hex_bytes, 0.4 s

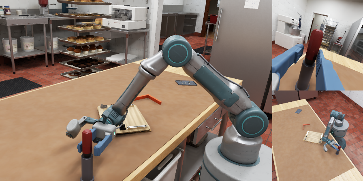R -147 481 692, -33 -1 -94, -94 0 33, 43. Base. Camera 609, 2 36 93, 100 -7 0

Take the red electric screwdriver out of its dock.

7FE7E382E7F4800805FEF800800800
